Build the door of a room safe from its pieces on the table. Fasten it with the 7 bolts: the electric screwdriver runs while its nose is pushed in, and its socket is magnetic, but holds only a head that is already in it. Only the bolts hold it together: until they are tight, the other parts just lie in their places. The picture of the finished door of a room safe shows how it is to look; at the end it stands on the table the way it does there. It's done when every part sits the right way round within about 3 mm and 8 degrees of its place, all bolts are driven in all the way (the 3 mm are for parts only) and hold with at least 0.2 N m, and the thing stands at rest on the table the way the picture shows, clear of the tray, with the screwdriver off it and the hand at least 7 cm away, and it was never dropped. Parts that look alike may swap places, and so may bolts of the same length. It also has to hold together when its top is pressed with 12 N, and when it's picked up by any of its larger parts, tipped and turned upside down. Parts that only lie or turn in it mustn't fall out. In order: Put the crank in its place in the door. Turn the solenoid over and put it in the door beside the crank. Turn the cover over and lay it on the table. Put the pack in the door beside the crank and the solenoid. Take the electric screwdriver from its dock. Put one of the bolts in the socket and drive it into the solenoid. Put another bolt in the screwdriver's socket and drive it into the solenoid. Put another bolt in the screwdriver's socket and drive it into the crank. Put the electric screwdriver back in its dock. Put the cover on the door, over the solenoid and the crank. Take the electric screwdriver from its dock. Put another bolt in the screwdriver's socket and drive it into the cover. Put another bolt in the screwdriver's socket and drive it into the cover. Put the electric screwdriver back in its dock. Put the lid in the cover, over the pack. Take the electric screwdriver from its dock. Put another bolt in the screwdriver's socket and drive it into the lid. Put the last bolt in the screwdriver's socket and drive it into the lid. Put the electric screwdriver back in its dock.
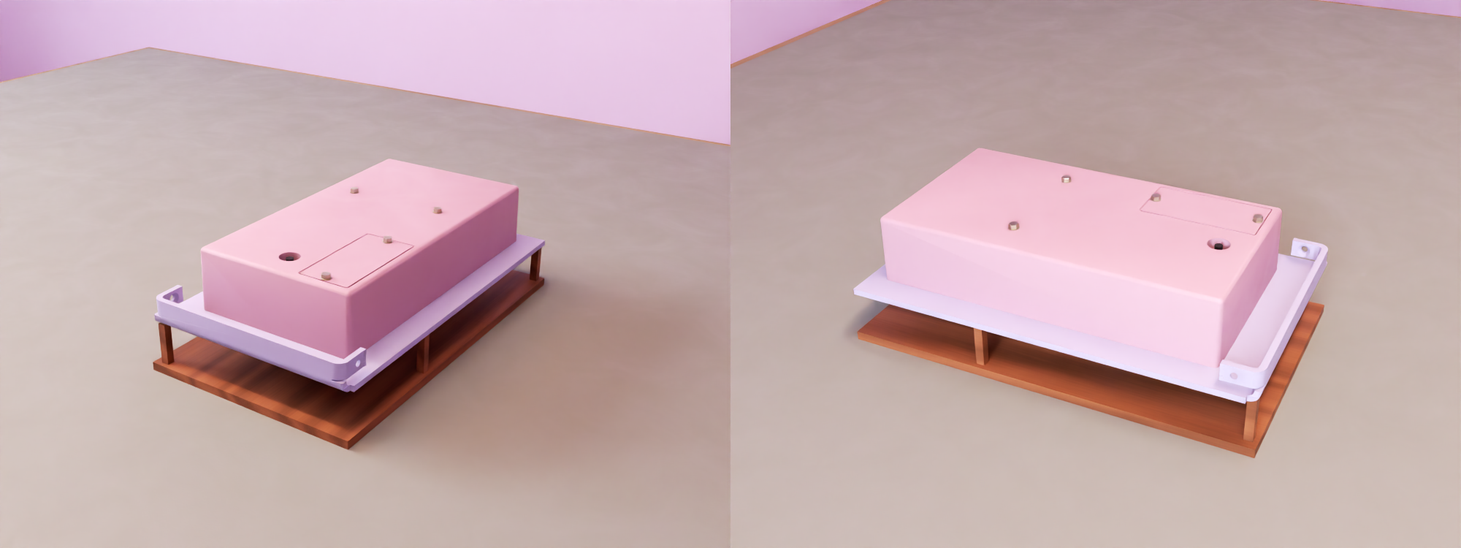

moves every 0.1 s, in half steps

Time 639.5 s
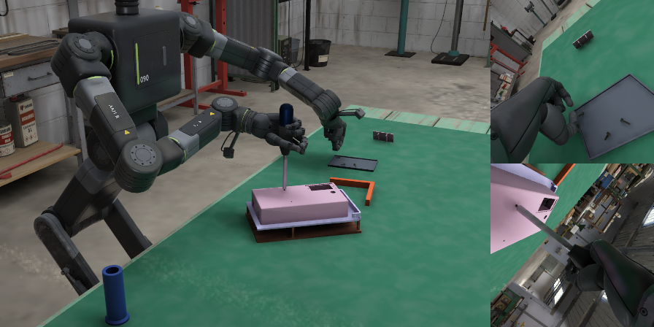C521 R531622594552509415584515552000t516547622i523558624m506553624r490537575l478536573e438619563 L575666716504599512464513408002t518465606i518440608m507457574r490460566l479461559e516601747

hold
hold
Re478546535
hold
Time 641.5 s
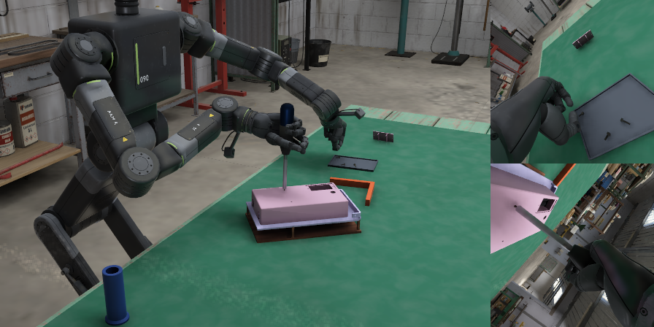C521 R531622594552509415584516553000t516547622i523558624m506553624r490537575l478536573e436625568 L575666716504599512464513408002t518465606i518440608m507457574r490460566l479461559e516601747

hold
Rr500503491
R494496500
R491496505
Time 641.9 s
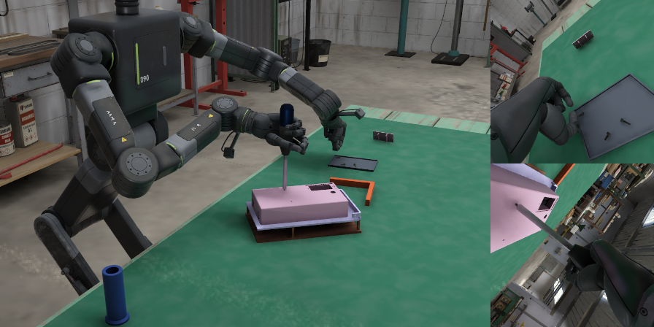C521 R531622593552509415584515553000t516547622i523558624m506553624r490537575l478536573e435625567 L575666716504599512464513408002t518465606i518440608m507457574r490460566l479461559e516601747

R490498507
hold
R497500500
R503498497
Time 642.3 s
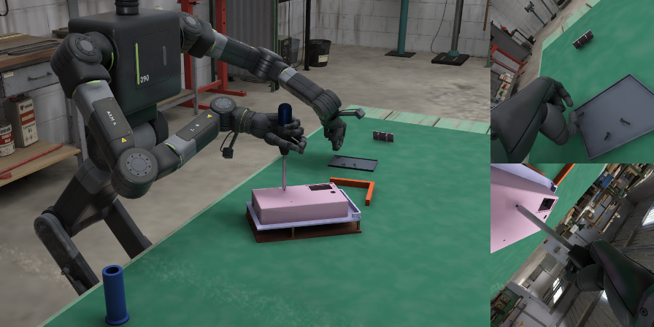C521 R530621594552508415584515552000t516547622i523558624m506553624r490537575l478536573e435626568 L575666716504599512464513408002t518465606i518440608m507457574r490460566l479461559e516601747

hold
hold
hold
R497498500
hold
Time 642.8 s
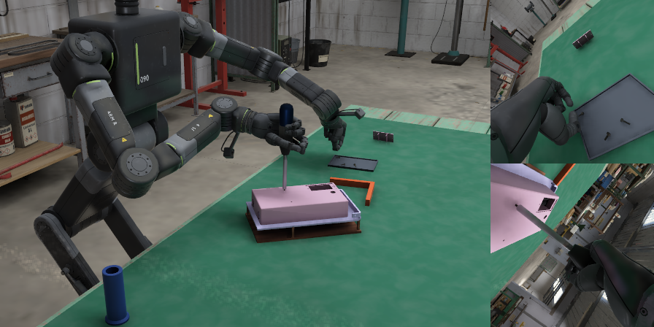C521 R531622594552509415584515552000t516547622i523558624m506553624r490537575l478536573e435625568 L575666716504599512464513408002t518465606i518440608m507457574r490460566l479461559e516601747

Re460572580
R497500500
R494504497
R497502497
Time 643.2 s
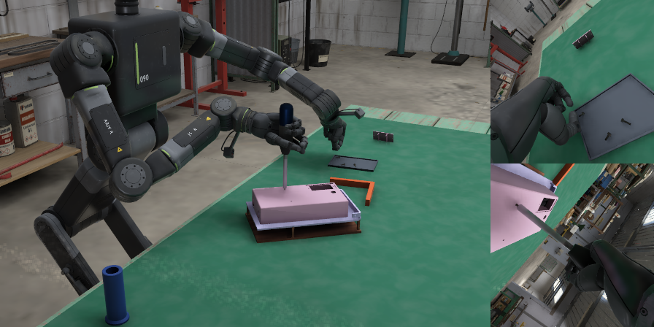C521 R531621594552509415584515553000t516547622i523558624m506553624r490537575l478536573e430634578 L575666716504599512464512407002t518465606i518440608m507457574r490460566l479461559e516601747

R499506496
hold
R499504496
R499506499
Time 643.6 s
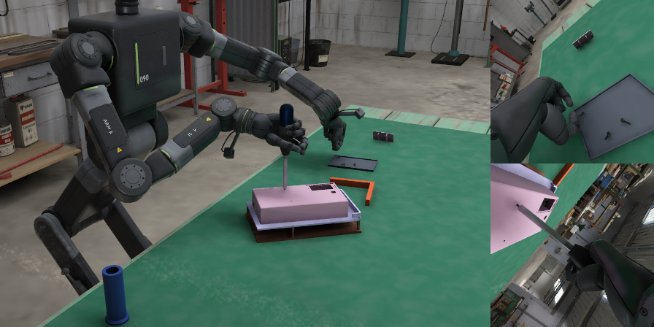C521 R531622594552510415584514553000t516547622i523558624m506553624r490537575l478536573e430634578 L575666716504599512464513408002t518465606i518440608m507457574r490460566l479461559e516601747

hold
hold
R497504497
hold
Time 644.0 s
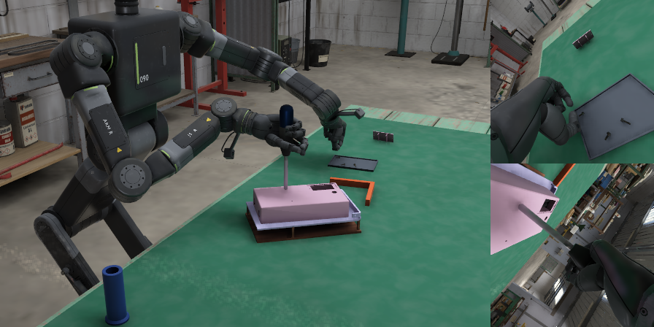C521 R531623594552510415584515553000t516547622i523558624m506553624r490537575l478536573e430635578 L575666716504599512464513408002t518465606i518440608m507457574r490460566l479461559e516601747

R497504497
hold
R496504498
hold
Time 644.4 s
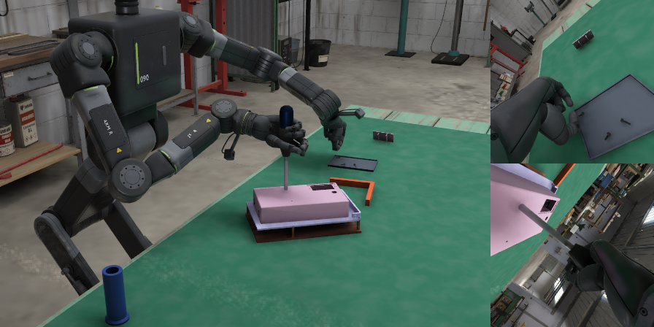C521 R531623594552509415584514552000t516547622i523558624m506553624r490537575l478536573e430635578 L575666716504599512464513407002t518465606i518440608m507457574r490460566l479461559e516601747

R497504497
R497504497
hold
R497504497
R497504497
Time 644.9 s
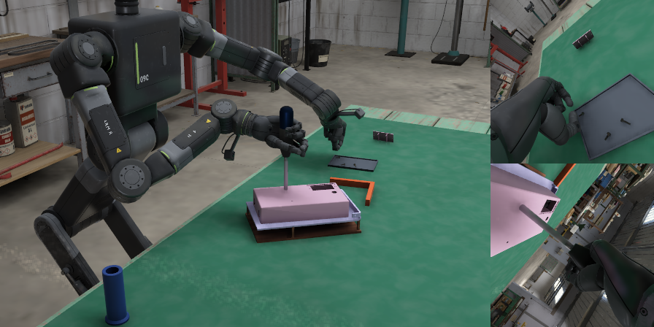C521 R531623594552510415584514553000t516547622i523558624m506553624r490537575l478536573e429635578 L575666716504599512464513408002t518465606i518440608m507457574r490460566l479461559e516601747

R497506497
hold
hold
hold
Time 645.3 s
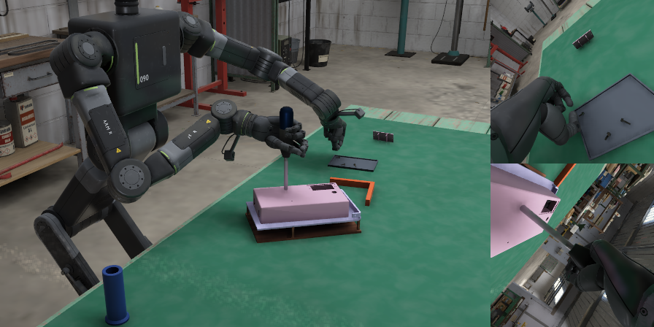C521 R531624594552510415584514553000t516547622i523558624m506553624r490537575l478536573e429635578 L575666716504599512464513408002t518465606i518440608m507457574r490460566l479461559e516601747

hold
R499506499
hold
hold
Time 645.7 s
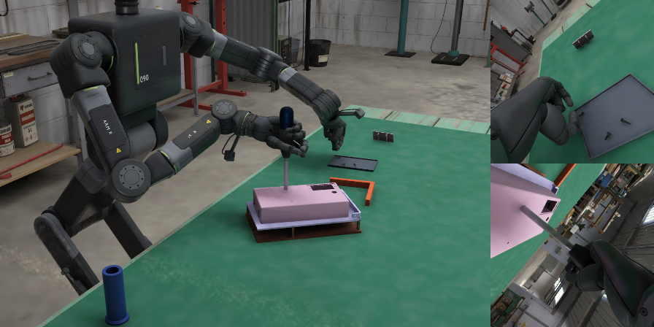C521 R531624594552510415584514553000t516547622i523558624m506553624r490537575l478536573e429635578 L575666716504599512464513408002t518465606i518440608m507457574r490460566l479461559e516601747

R496504498
L499498499
hold
hold
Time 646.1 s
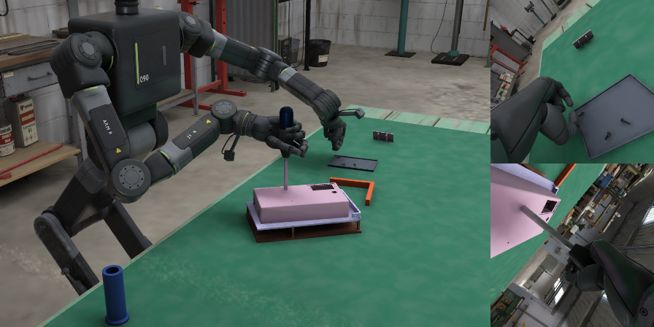C521 R531624594552510415584514553000t516547622i523558624m506553624r490537575l478536573e429635578 L575666716504599512464513408002t518465606i518440608m507457574r490460566l479461559e516601747

R499506499
hold
hold
hold
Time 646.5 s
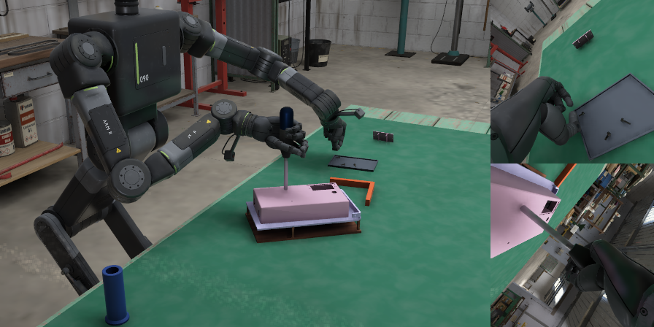C521 R531624594552510415584514553000t516547622i523558624m506553624r490537575l478536573e429635578 L575666716504599512464513407002t518465606i518440608m507457574r490460566l479461559e516601747

hold
hold
hold
hold
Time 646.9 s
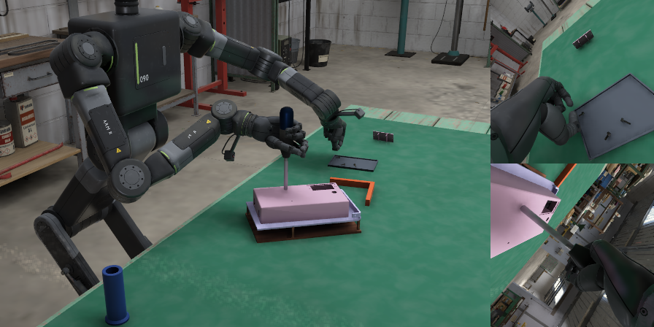C521 R531624594552510415584514553000t516547622i523558624m506553624r490537575l478536573e429635578 L575666716504599512464513408002t518465606i518440608m507457574r490460566l479461559e516601747

hold
Re465552591
hold
hold
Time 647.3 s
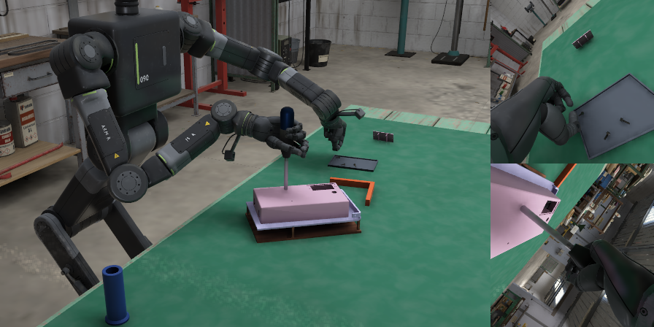C521 R531624594552511415584514553000t516547622i523558624m506553624r490537575l477536573e425641589 L575666716504599512464513408002t518465606i518440608m507457574r490460566l479461559e516601746

hold
hold
R497506497
hold
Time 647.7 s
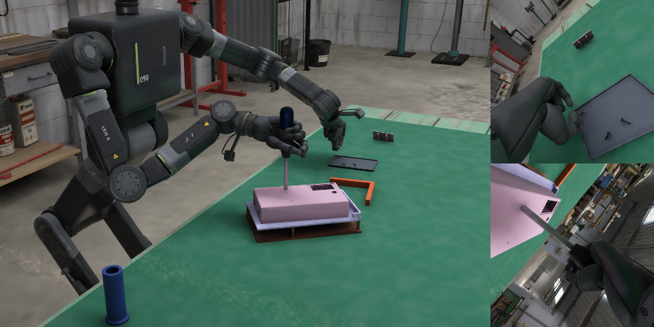C521 R531624594552510415584514553000t516547622i523558624m506553624r490537575l477536573e425641589 L575666716504599512464513407002t518465606i518440608m507457574r490460566l479461559e516601747

hold
R496508498
hold
R499506499
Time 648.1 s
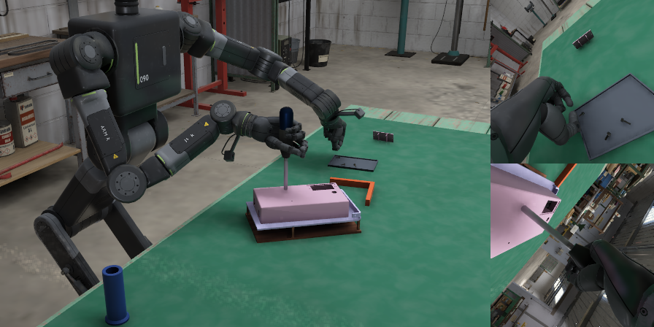C521 R531624594552510415584514553000t516547622i523558624m506553624r490537575l477536573e425641589 L575666716504599512464513407002t518465606i518440608m507457574r490460566l479461559e516601747

R499506499497500500500
R499498499500500500500
hold
R499500499
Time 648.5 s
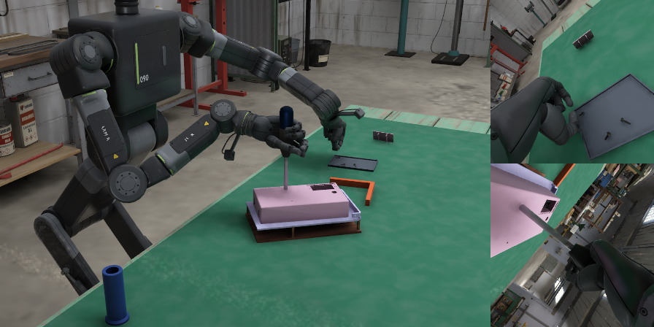C521 R531623594552510415584513553000t516547622i523558624m506553624r490537575l477536573e425641589 L575666716504599512464513408002t518465606i518440608m507457574r490460566l479461559e516601747

hold
hold
R497502500
Rt500507498m499495498
